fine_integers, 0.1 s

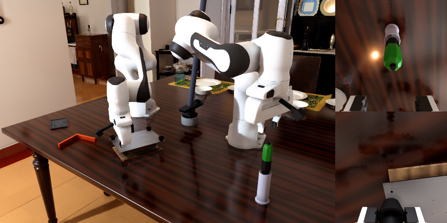R 536 11 92, 0 0 -100, -50 -87 0, 27. L 430 593 279, 0 0 -100, 97 -26 0, 50. Camera 1250 854 632, -73 -59 -35, -63 78 -2
53599,1118,9212,30308,-8142,-46,2684,42958,59267,27917,24896,19147,-81,4984

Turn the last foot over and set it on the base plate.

53597,1117,9006,30308,-8140,-50,2416,42954,59267,27916,24895,19150,-83,4984
